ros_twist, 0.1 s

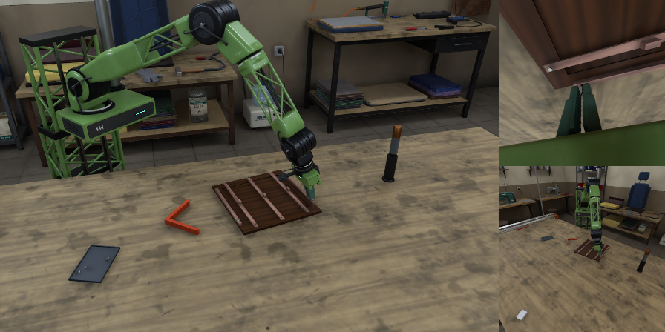R 1006 217 32, 13 25 -96, -89 46 0, 6. Base. Camera 1601 -875 874, -54 67 -50, 78 62 -1

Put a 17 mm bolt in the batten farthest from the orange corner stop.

twist: {linear: {x: 0.000, y: 0.001, z: -0.013}, angular: {x: 0.00, y: 0.00, z: 0.00}}
gripper: {position: 0.000}
cmd_vel: {linear: {x: 0.000, y: 0.000}, angular: {z: 0.00}}
